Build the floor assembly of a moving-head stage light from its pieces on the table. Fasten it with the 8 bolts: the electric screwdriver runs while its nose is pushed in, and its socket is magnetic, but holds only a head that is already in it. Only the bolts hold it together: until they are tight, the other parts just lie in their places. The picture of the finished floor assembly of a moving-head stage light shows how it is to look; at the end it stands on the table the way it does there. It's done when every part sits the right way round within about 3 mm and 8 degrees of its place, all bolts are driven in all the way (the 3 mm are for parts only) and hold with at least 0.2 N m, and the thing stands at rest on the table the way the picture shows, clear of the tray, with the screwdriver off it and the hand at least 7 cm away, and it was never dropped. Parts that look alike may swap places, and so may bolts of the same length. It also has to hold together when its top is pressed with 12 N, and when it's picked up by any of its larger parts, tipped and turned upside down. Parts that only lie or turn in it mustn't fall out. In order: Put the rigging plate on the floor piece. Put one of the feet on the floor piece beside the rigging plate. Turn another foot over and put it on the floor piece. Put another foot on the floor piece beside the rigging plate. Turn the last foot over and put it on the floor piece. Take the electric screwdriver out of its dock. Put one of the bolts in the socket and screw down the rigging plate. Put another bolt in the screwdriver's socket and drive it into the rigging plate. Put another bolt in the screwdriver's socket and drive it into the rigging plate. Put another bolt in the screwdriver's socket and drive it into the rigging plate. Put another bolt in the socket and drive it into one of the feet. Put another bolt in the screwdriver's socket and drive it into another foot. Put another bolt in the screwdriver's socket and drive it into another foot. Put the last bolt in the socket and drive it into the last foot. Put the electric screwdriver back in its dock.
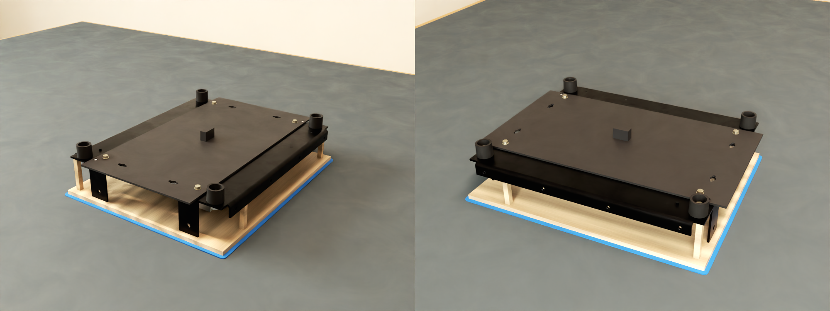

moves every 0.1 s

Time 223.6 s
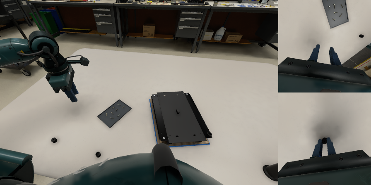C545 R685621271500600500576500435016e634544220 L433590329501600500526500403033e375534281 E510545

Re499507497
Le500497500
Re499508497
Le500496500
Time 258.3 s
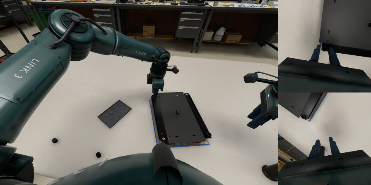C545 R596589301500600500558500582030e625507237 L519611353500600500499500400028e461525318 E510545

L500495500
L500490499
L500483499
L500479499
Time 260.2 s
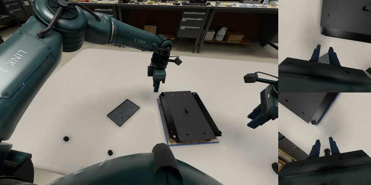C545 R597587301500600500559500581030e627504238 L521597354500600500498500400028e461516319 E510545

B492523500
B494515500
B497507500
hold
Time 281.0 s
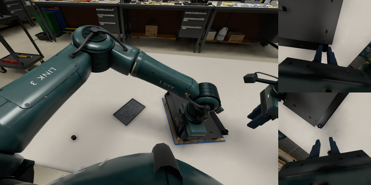C545 R595588302500600500558500581030e624505238 L541610300500600499499499400016e472530316 E510545

L500500500500500500514
L500500500500500500512
hold
hold
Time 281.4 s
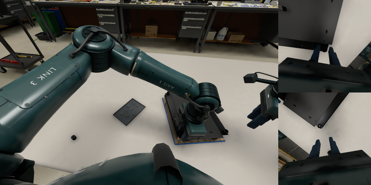C545 R595588302500600500558500581030e624505238 L541610300500600499499499400028e472530316 E510545

hold
hold
L500496500
L500489500
L497481500
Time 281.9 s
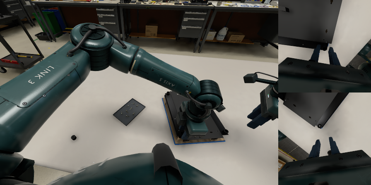C545 R595588302500600500558500581030e624505238 L541607300500600499499499400028e472528316 E510545

L490476501500499500500
L479475502
L466479502
L458485502500499500500
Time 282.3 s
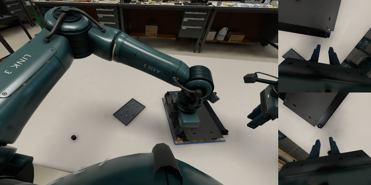C545 R595588302499600500558500581030e624505238 L532598301500600500500500400028e462521318 E510545

L455491502
L454495502500499501504
L453497501
L454499500499499500500
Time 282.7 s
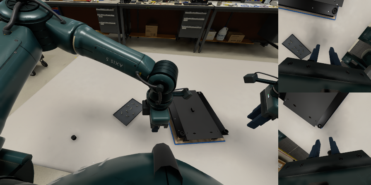C545 R595588302499600500558500581030e624505238 L509595302500600500501500400032e442518320 E510545

L454501501e454496495
L454502501500499501500
L454502501500498501500
L453503501
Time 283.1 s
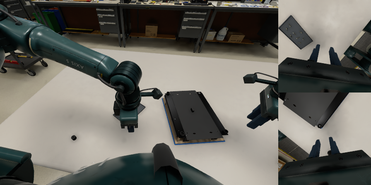C545 R595588302499600500558500581030e624505238 L491596302500600500503500400032e421517316 E510545

L452502502500499500500
L452503502500499500500
L453506502e451508471
L454508501500499501500
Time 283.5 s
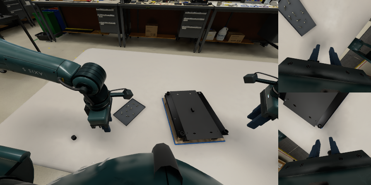C545 R595588302499600500558500581030e624505238 L470597303501600500505500400032e398521305 E510545

L454507501500498501500
L453508501
L454511501500499500500
L455513501
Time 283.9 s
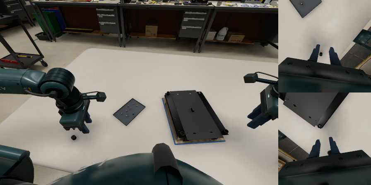C545 R595588302499600500558500581030e624505238 L447602304501600500507500400032e378529286 E510545

L457515501500499501500
L460517500
L465521500500499501500
L474521499
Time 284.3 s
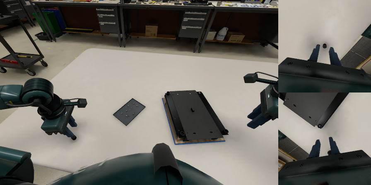C545 R595588302499600500558500581030e624505238 L430610304500600500508500400032e368538267 E510545

L486517499
L494512500
hold
L500501500
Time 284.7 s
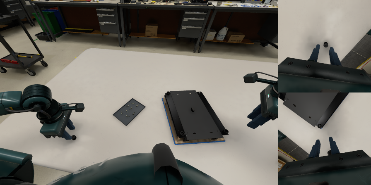C545 R595588302500600500558500581030e624505238 L428614304500600500508500400032e367540263 E510545

hold
hold
L500500500
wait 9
L500503499
L500507498
L500511498
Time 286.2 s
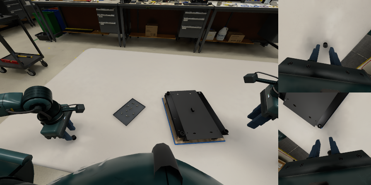C545 R595588302500600500558500581030e624505238 L428616303500600500508500400032e367540264 E510545

L500512498
L501512498
L501511499
L501508500
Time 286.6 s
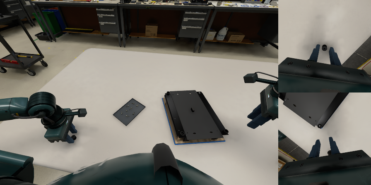C545 R595588302500600500558500581030e624505238 L428621303500600500508500400032e368540266 E510545

hold
hold
L499500500500500499476
hold
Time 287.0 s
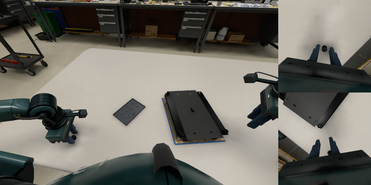C545 R595588302500600500558500581030e624505238 L428622303500600500508500400029e368540266 E510545

L500500500
hold
hold
hold
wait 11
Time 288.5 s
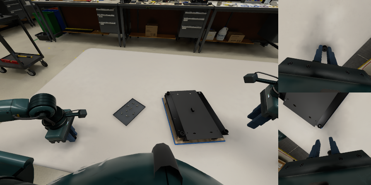C545 R595588302500600500558500581030e624505238 L428622303501600500508500400016e368540266 E510545

R497500501500500501504 L501496500
R490501502500501503500 L503489500500501499500
R482503504501502506500 L512483501499503495500
R473504505502502510500 L526479502498507489500
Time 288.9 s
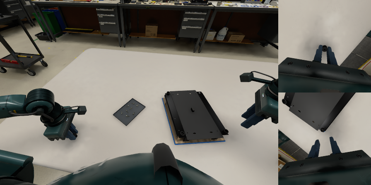C545 R589589303493600501560503580034e624505240 L432617303506600499505498400016e368540265 E510545

R466505507502503514500 L538479502498510485500
R460505507502504517500 L546481502499512482500
R457504508503504519500 L549483503500513480500
R454502507503504521500 L550483505501513478500
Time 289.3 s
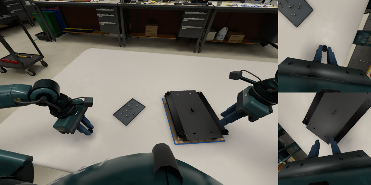C545 R571591307468594506561516577034e624509244 L452608304532594494485499401016e370538271 E510545

R452500507502504523500 L551483506502513476500
R454498507502505525500 L550483505503513476500
R457494507502505526500 L549480505504513475500
R460490507501505526500e504519505 L546477505505512474500
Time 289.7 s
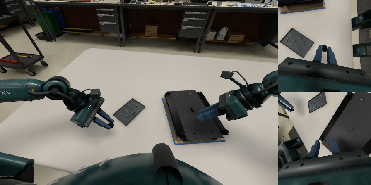C545 R552589310436576511557537574034e626516247 L474599306562577488467512406016e374537280 E510545

R462486507501504527500e503517506 L544474506507512473500
R466482508501504526500e503519505 L541472507508511473500
R470479508500504526500e502519505 L540470507509509473500
R473476507500503526500e499512509 L538469508510508473500
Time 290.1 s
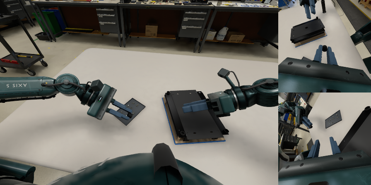C545 R539582313415551515545554571034e627523250 L490587308583553484462534414016e378539287 E510545

R474474506500502526500e495502514 L536467511510507473500
R476474505500502525500e491496519 L534466513510505473500
R478474505499502525500e489494522 L532466513510503474500
R479475505499501523500 L531468512510502477500
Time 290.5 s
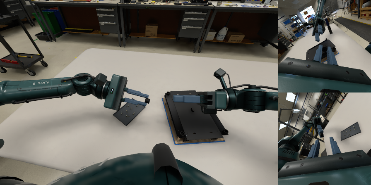C545 R526570315402511518521569569034e624523258 L508572314597516482476562425016e384551294 E510545

R482482505500501517500 L526476510508501482500
R486491504500501509500 L518485507505500487500
R490498502 L510493504503500492500
R495500501 L504498502
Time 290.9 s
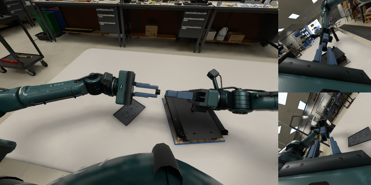C545 R521567317402500518513571569034e619521266 L515566317598500482487570430016e391561298 E510545

hold
hold
L500500500
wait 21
R499499500
R495498501e496496503
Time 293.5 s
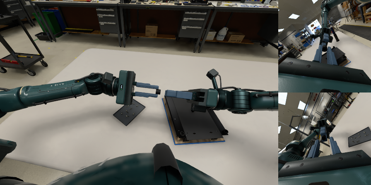C545 R520567317402500519513571569034e618521266 L515566317598500482487570430016e391561298 E510545

R491496501
R490496501
R490498501e494496508
R492500501
